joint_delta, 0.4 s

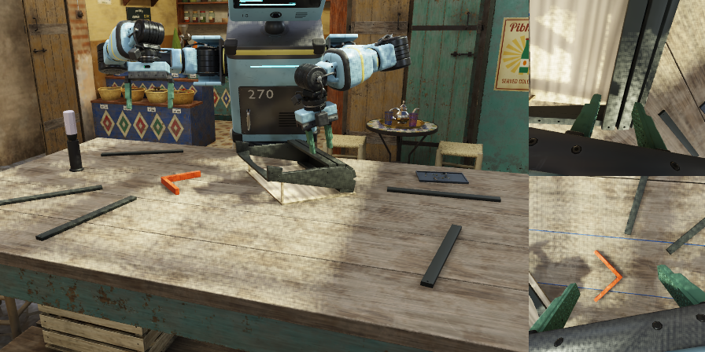R joints 127 71 -79 115 90 -95 44, 484 -369 257, 27 0 -96, 0 -100 0, 110. L joints 129 23 -104 89 101 -92 -96, 519 132 138, -12 18 -98, -34 92 21, 44. Torso joints 374. Base. Camera 1869 -11 498, -95 -2 -32, -1 100 -1

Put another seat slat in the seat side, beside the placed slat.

R500499508500503492500500 L492527530435630492414500 T496 B500500500
